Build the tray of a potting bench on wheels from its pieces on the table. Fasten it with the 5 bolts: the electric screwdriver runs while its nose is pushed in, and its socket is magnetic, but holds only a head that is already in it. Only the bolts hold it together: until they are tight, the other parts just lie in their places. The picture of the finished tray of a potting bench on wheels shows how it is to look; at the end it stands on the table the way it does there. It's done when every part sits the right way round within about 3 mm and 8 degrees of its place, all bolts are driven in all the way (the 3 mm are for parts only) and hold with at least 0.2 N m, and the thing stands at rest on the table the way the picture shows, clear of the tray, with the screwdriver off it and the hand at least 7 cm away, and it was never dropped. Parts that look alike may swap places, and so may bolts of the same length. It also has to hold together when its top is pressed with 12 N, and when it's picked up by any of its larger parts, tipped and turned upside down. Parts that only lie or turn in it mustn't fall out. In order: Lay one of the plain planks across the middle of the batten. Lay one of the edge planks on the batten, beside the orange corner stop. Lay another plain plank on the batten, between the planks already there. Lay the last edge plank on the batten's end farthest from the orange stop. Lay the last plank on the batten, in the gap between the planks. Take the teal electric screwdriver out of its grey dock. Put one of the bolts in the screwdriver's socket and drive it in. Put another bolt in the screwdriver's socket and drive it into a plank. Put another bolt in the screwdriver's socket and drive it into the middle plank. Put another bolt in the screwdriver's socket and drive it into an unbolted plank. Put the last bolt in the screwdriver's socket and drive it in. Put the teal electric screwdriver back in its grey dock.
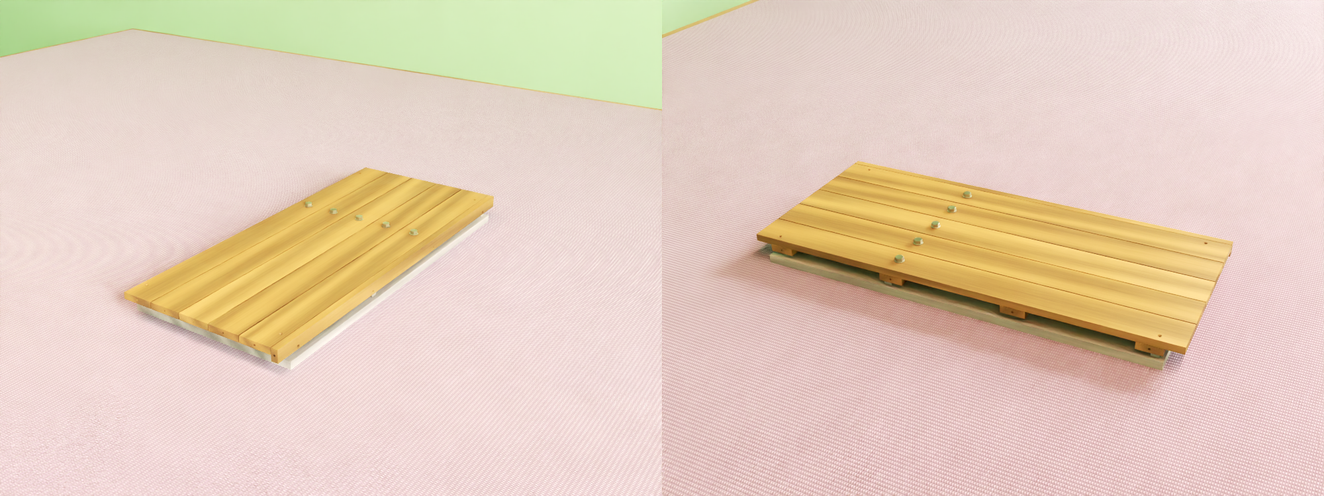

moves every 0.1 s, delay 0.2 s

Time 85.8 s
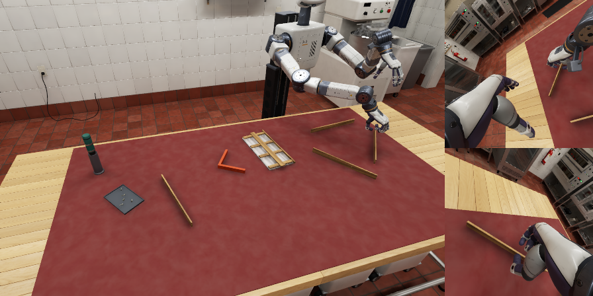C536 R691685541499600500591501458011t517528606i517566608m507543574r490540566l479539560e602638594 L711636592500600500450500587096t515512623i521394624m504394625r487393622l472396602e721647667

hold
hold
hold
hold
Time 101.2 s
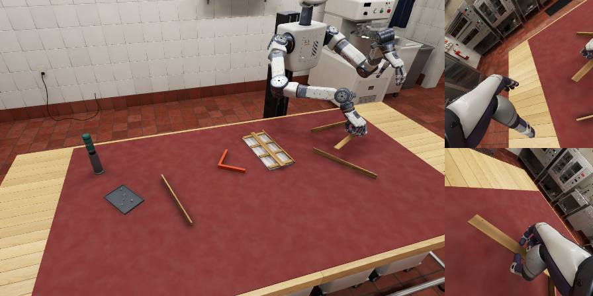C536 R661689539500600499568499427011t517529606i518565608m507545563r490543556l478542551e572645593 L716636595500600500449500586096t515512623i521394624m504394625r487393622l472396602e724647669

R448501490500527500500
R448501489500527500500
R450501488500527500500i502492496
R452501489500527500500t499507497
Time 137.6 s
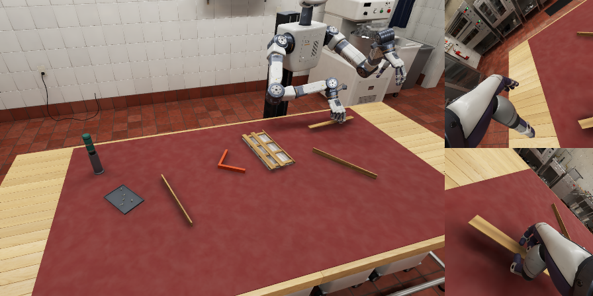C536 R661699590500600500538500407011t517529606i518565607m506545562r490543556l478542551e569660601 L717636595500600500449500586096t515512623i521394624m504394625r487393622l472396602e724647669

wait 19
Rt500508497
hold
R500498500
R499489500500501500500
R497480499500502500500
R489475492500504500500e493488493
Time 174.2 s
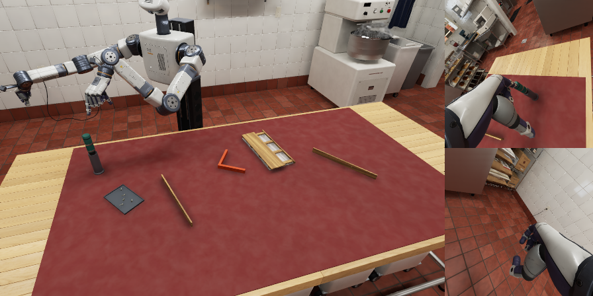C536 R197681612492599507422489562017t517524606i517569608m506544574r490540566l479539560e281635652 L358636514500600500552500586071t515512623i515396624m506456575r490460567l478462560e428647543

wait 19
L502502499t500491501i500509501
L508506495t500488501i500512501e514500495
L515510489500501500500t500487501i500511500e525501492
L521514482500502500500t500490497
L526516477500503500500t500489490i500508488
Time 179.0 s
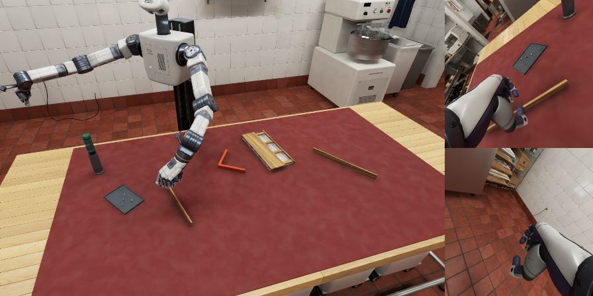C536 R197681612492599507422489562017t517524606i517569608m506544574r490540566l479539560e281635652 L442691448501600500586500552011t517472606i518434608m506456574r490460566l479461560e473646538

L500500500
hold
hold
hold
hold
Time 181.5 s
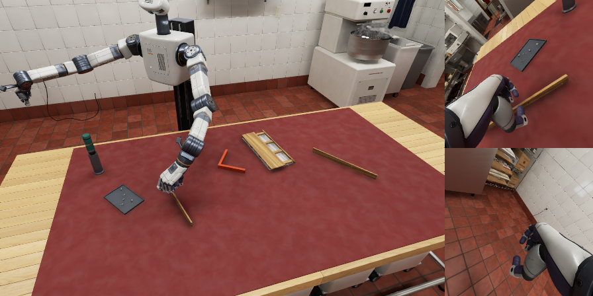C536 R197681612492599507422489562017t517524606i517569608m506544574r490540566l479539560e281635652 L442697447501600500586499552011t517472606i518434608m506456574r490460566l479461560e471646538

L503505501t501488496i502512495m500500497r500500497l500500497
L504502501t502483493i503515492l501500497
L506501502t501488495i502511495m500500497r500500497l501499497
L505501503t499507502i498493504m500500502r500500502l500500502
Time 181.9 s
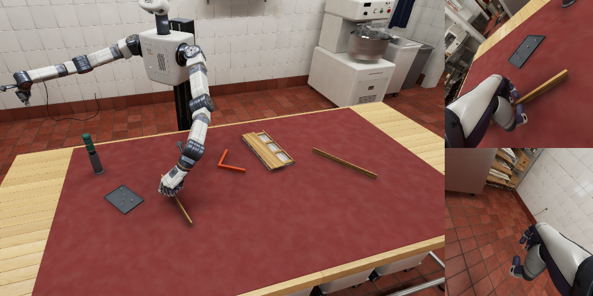C536 R197681612492599507422489562017t517524606i517569608m506544574r490540566l479539560e281635652 L443701447501600500586500552003t518466604i519440606m506456573r490460565l478461559e470646537

L505501504t499509503i498492505r500500502l500500502
L504502503t498510503i497490505l500501502
L503502502t499510503i498490501m500500502r500500502l500500501
L502504501t499506500i499494499l500500501
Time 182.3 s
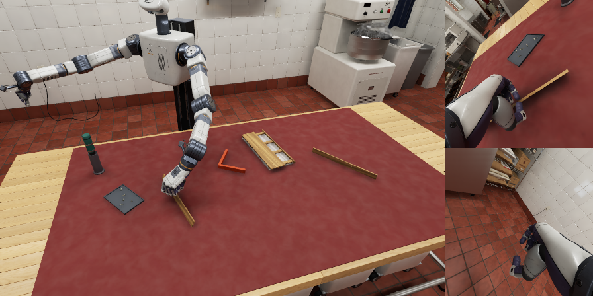C536 R197681612492599507422489562017t517524606i517569608m506544574r490540566l479539560e281635652 L445701448501600500586500552003t518466605i518440607m506457572r490460564l479461558e472647539

L501507500t499507500i499494499
L500509500t499507500i499494499
L500509500i499493500
L500508500t499504500
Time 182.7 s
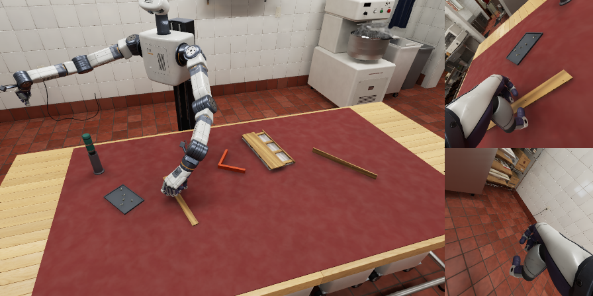C536 R197681612492599507422489562017t517524606i517569608m506544574r490540566l479539560e281635652 L446703449501600500586499552017t517476606i517430608m506457574r490460566l479461559e473648539

L500507500t500502500i500498500
L500504500
Lt500501500
hold
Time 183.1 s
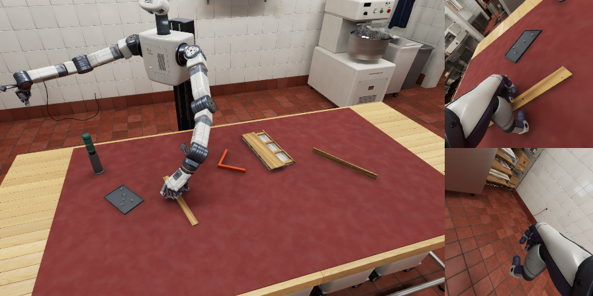C536 R197681612492599507422489562017t517524606i517569608m506544574r490540566l479539560e281635652 L446705449500600500586500552026t516482607i516424607m506457574r490460566l479461559e472648539

hold
Li499499501
hold
Lt501502500i500498501
hold
hold
Li499498501
hold
Li499498502
hold
hold
hold
Li499497501
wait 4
Lt499500499
hold
hold
hold
Lt501498500i500500501
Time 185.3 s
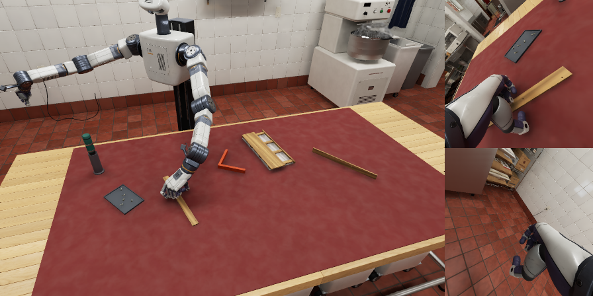C536 R197681612492599507422490562017t517524606i517569608m506544574r490540566l479539560e281635652 L446705449500600499586500552027t516483606i516424607m506457574r490460566l479461559e472648539

L500504500t501497500i501503500m500500499r500500499l500500499
Lt501495499i501506499m500500497r500500497l501500497
L501504500t500494499i501507499
Lt500494499i500506499m500500497r500500497l501499497
Lt500494499i500505499m500500497r500500497l501500497
Lt501495499m500500497l500500498
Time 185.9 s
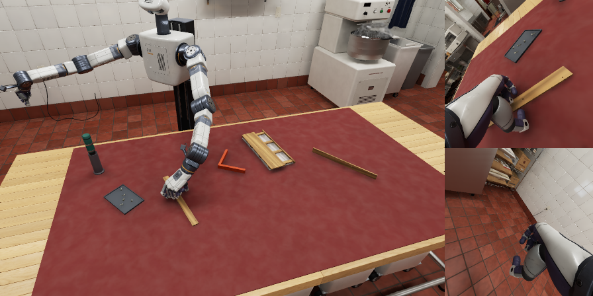C536 R197681612492599507422490562017t517524606i517569608m506544574r490540566l479539560e281635652 L446706448500600500586500552021t516478606i517429606m506457572r490460564l479461557e471648539

Lt501495500i500504500m500500497r500500497l500500498
Lt501496500i500504500m500500497r500500497l500500498
Lt501496500m500500497l500499498
Lt501496499i501504499m500500497r499499498l500499498
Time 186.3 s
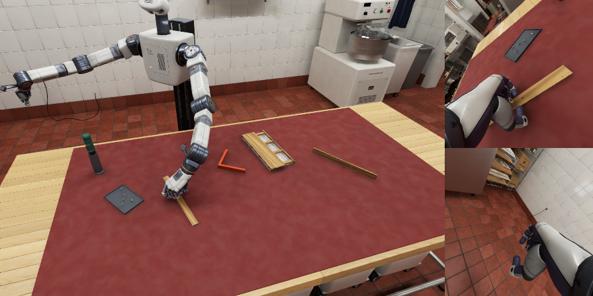C536 R197681612492599507422489562017t517524606i517569608m506544574r490540566l479539560e281635652 L446706448501600500586500552012t517472604i518434605m506456568r491460561l479461554e471648539

Lt501495499i501505499m500500497
Li501506499m500499498r500499498l500499499
L500501501t501494499m500499498r500499499
L499499501m500499499l500499499
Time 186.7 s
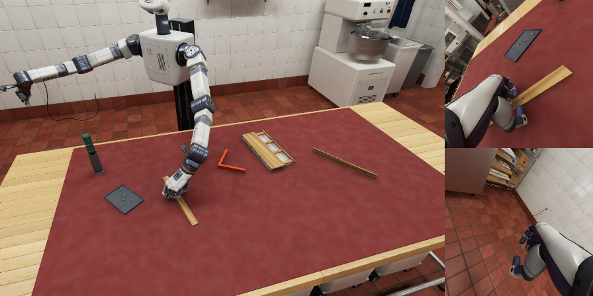C536 R197681612492599507422489562017t517524606i517569608m506544574r490540566l479539560e281635652 L446706448500600500586500552010t517471605i518434606m506456565r490459558l479460552e471648538

L499495501i501506498r500498499
L499490500t501493498i501507498
L500485500t500493497
L500482500
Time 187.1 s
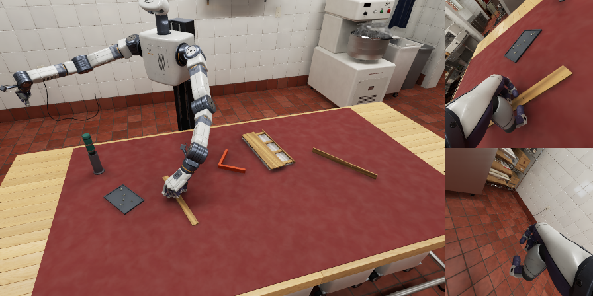C536 R197681612492599507422489562017t517524606i517569608m506544574r490540566l479539560e281635652 L446706449501600500586500552010t517471606i518435607m506455563r490459557l478458551e472648539

L501484500
L501490500i501507497
L500497500
hold
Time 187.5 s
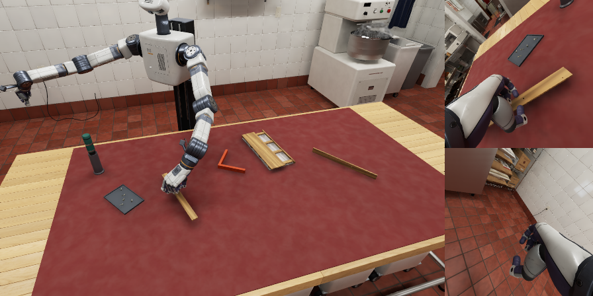C536 R197681612492599507422489562017t517524606i517569608m506544574r490540566l479539560e281635652 L446699449501600500586500552010t517471606i518435608m506455563r490457556l478458551e474648539

hold
hold
hold
hold
hold
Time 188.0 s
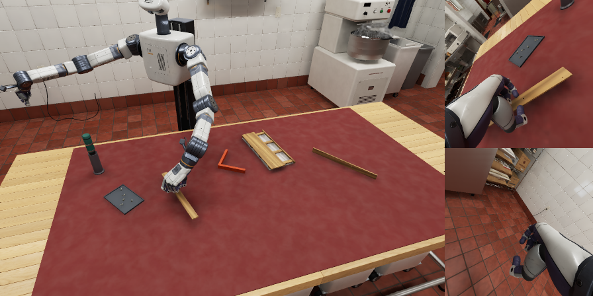C536 R197681612492599507422489562017t517524606i517569608m506544574r490540566l479539560e281635652 L446698449501600500586499552010t517471606i518435608m506455563r490457556l478458551e474648539

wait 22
L500497500
L500489500
L504482503
L512480510t500493497
L522483517i501507496
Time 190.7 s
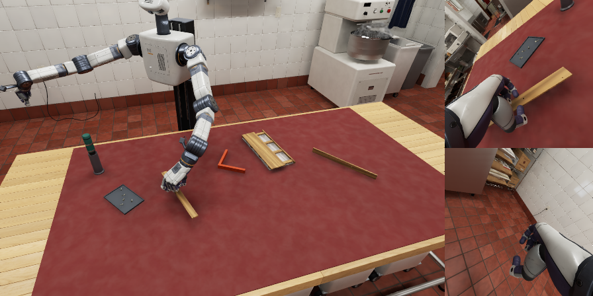C536 R197681612492599507422489562017t517524606i517569608m506544574r490540566l479539560e281635652 L446696449501600500586499552010t517471606i518435608m506455563r490457556l478458551e474648539

L529488522501501500500
L532492525
L531495526
L531497526501501500500
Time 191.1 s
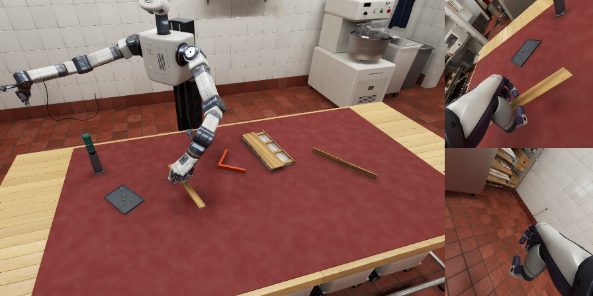C536 R197681612492599507422490562017t517524606i517569608m506544574r490540566l479539560e281635652 L455690455501600500586499551010t517471606i518435607m506455563r490457556l478458551e484651544

L530498525
L531500525501501501500
L531500524501501501500
L532501525501502501500
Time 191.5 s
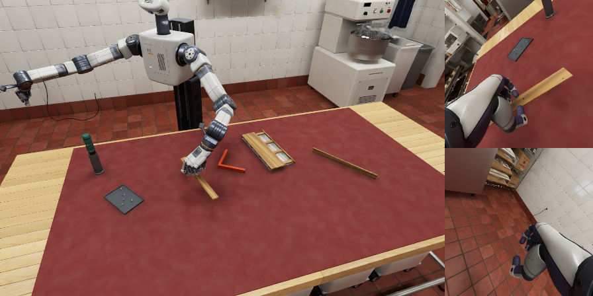C536 R197681612492599507422490562017t517524606i517569608m506544574r490540566l479539560e281635652 L467689465501600501586499550010t517471606i518435607m506455563r490457556l478458551e497654552

L533500525
L533501526501502500500
L533501526
L534502526501501500500
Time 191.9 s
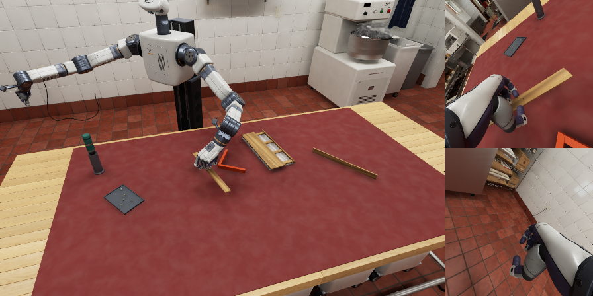C536 R197681612492599507422490562017t517524606i517569608m506544574r490540566l479539560e281635652 L478689474500600501587500549010t517471606i518435607m506455563r490457556l478458551e508655561

L535502528502501500500
L536502530502502501500
L538502533
L540502535501502500500i501507497
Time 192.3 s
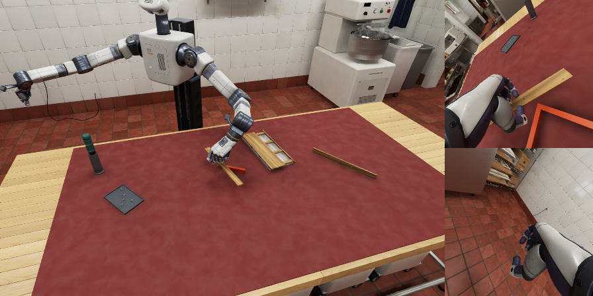C536 R197681612492599507422490562017t517524606i517569608m506544574r490540566l479539560e281635652 L491689484500600502588499548010t517471606i518435607m506455563r490457556l478458551e516655571

L543502536502502500500
L545501537502503500500
L545501535
L545501535502502500500
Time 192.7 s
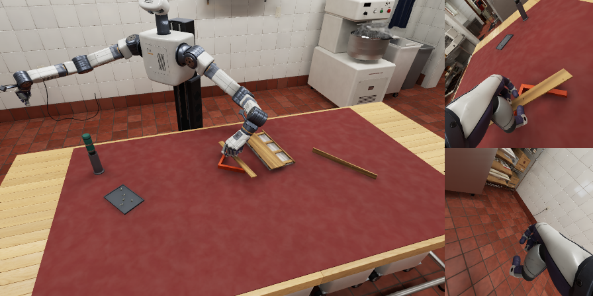C536 R197681612492599507422490562017t517524606i517569608m506544574r490540566l479539560e281635652 L509690499499600504589499545010t517471606i518435607m506455563r490457556l478458551e522656582

L545501535502502500500
L544502535
L543501534501502500500e509493518
L542500534502502500500e512487518
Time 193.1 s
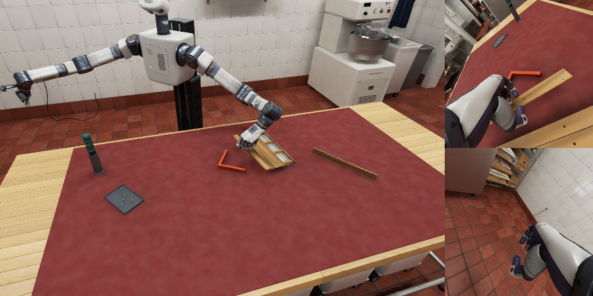C536 R197681612492599507422490562017t517524606i517569608m506544574r490540566l479539560e281635652 L527690513498600505590499543010t517471606i518435607m506455563r490457556l478458551e526656591

L542500535e515482519
L542501534501501500500
L542502532501501500500
L538506528t499493497
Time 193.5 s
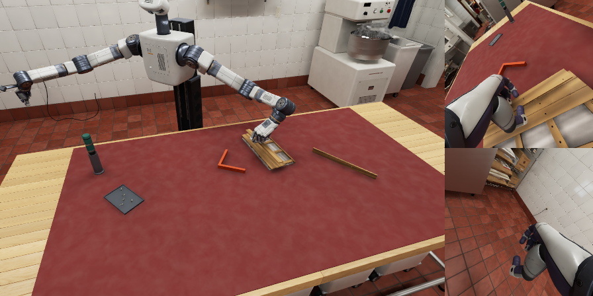C536 R197681612492599507422489562017t517524606i517569608m506544574r490540566l479539560e281635652 L544690526498600507591499541010t517471606i518435607m506455563r490457556l478458551e530652599

L532512522
L523517516t500493497
L512519509
L503516504
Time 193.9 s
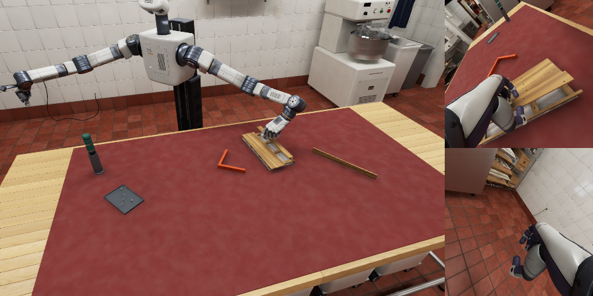C536 R197681612492599507422490562017t517524606i517569608m506544574r490540566l479539560e281635652 L558693537498600507591499540010t516471606i518435607m506455563r490457556l478458551e533648602

L499509501
L499503500
hold
hold
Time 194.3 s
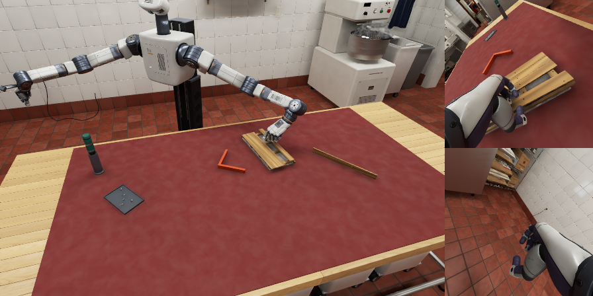C536 R197681612492599507422489562017t517524606i517569608m506544574r490540566l479539560e281635652 L559698538498600508592499540010t516471606i518435607m506455563r490457556l478458551e532649601

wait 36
Lt501493497
hold
hold
hold
L500501500502500499500
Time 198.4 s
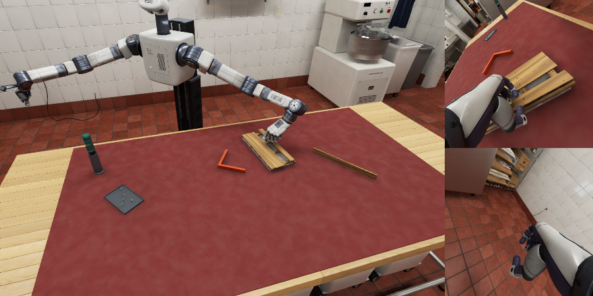C536 R197681612492599507422489562017t517524606i517569608m506544574r490540566l479539560e281635652 L559698538498600508592499540010t517471606i518435607m506455563r490457556l478458551e532649601

L500502500505500499500
L500503500505500499500
L500504501
L499504501
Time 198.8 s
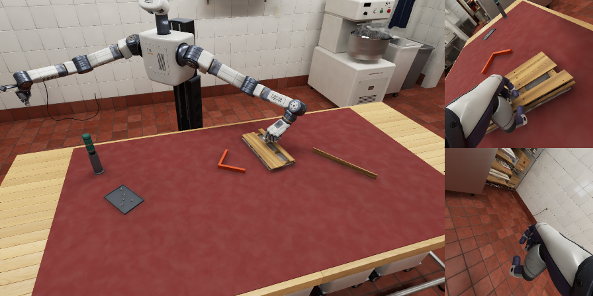C536 R197681612492599507422489562017t517524606i517569608m506544574r490540566l479539560e281635652 L559699538499599511592497540010t517471606i518435607m506455563r490457556l478458551e532649601

L498503500
L500502500
L502501500
L502501500
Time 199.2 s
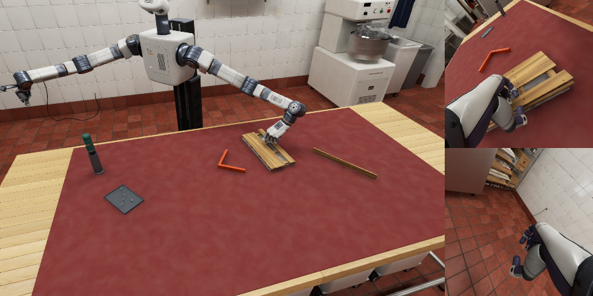C536 R197681612492599507422489562017t517524606i517569608m506544574r490540566l479539560e281635652 L559700539499599513591495540010t517471606i518435607m506455563r490457556l478458551e532649600

L499500499
L499500500
L501500502
hold
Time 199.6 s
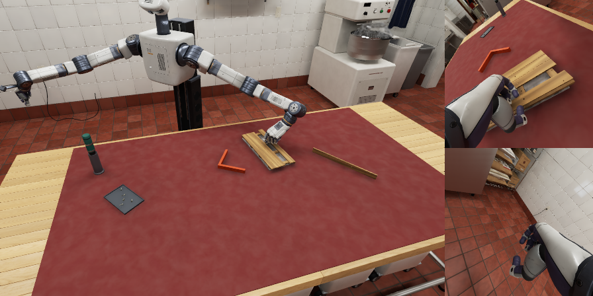C536 R197681612492599507422489562017t517524606i517569608m506544574r490540566l479539560e281635652 L559701539499599513591496540010t517471606i518435607m506455563r490457556l478458551e532649600

L501500501501500500500
Lt501493497
hold
L500500500
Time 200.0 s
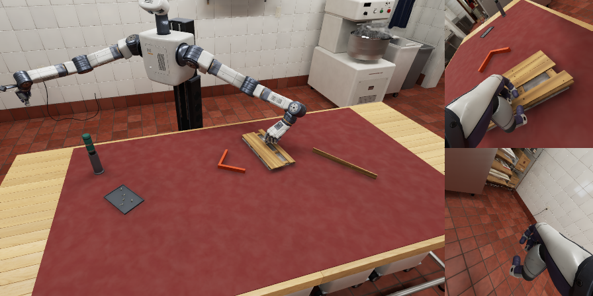C536 R197681612492599507422489562017t517524606i517569608m506544574r490540566l479539560e281635652 L560701539499599513591495540010t517470606i518436607m506455563r490457556l478458551e532649600

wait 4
Li501507498
hold
hold
Li501507497
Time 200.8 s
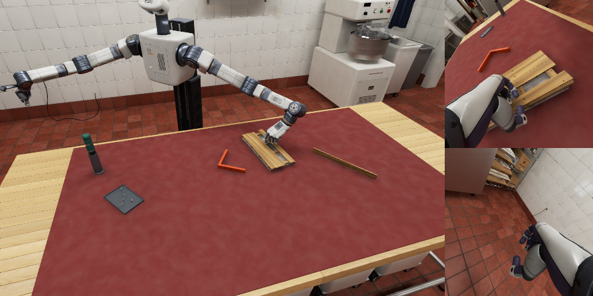C536 R197681612492599507422489562017t517524606i517569608m506544574r490540566l479539560e281635652 L560701539499599514592495540010t517470606i518435607m506455563r490457556l478458551e532648600

hold
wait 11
Li501507496
hold
hold
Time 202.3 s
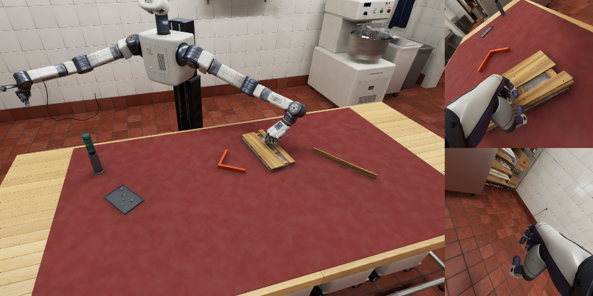C536 R197681612492599507422489562017t517524606i517569608m506544574r490540566l479539560e281635652 L560701539499599514592495540010t517470606i517436608m506455563r490457556l478458551e532648600

hold
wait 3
Lt501493498
hold
hold
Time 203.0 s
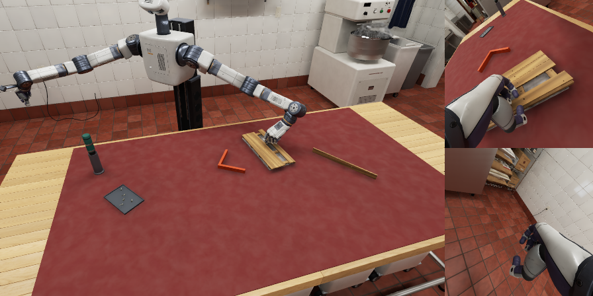C536 R197681612492599507422489562017t517524606i517569608m506544574r490540566l479539560e281635652 L560701539499599514592495540010t517470606i518436608m506455563r490457556l478458551e532648600

Lt501493497
hold
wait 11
L501499500499500502500
L501498499499500504500
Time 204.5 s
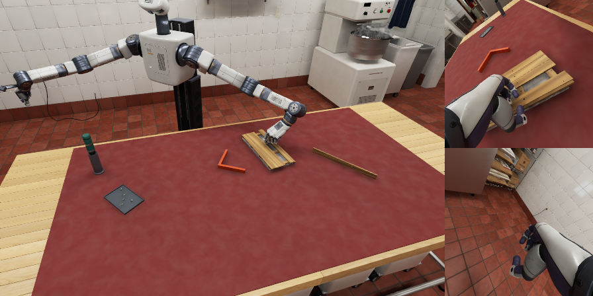C536 R197681612492599507422489562017t517524606i517569608m506544574r490540566l479539560e281635652 L560701539499599514592495540010t517470607i518436607m506455563r490457556l478458551e532648600

L501499499499500504500t501493497r499500500
L500501499t500496499i500503500
L500502500i500502501
L500500500t500498500
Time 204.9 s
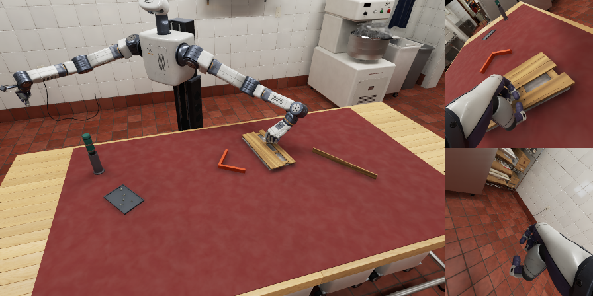C536 R197681612492599507422489562017t517524606i517569608m506544574r490540566l479539560e281635652 L560700539495599513592499540000t518464604i519442604m506455563r490457556l478458551e532648598

Lt500497499i500503500
Lt500497499i500504499
Lt500497499
hold
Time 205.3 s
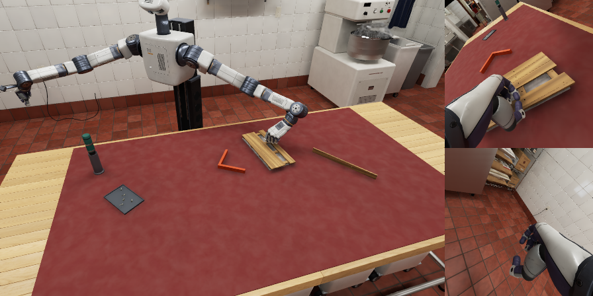C536 R197681612492599507422489562017t517524606i517569608m506544574r490540566l479539560e281635652 L560700539495599513592499540000t518460604i519445605m506455563r489457556l478458551e532648598

Lt500505503i499495503m500501508r501502507l501502506
hold
hold
Lr500501505l500501504
Lm500500502
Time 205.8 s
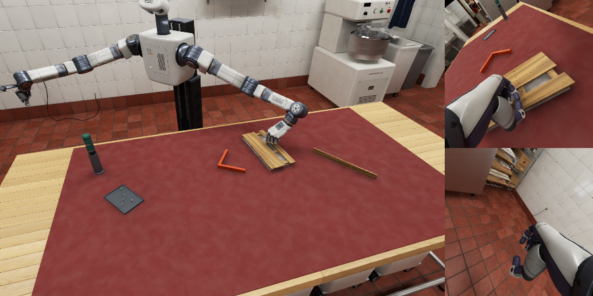C536 R197681612492599507422489562017t517524606i517569608m506544574r490540566l479539560e281635652 L560700539495599513592499540000t518462605i518443607m506457569r490459561l479460555e532648598

Lm500500502
Lm500500502
Lm500500502
Lm500500502
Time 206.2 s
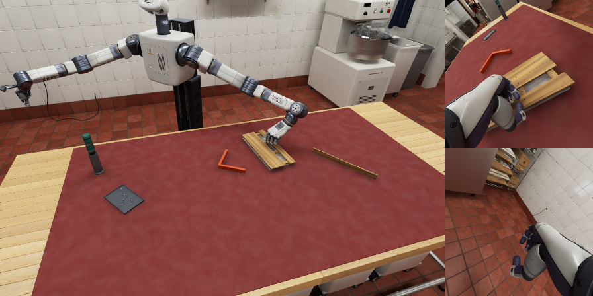C536 R197681612492599507422489562017t517524606i517569608m506544574r490540566l479539560e281635652 L560700539495599513592499540001t518464606i518441608m506457572r490460566l479461559e532648598

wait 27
Lt500505500i500495500
Lt499512501i498489500
Lt499511501
Li499494500
Lt500502500
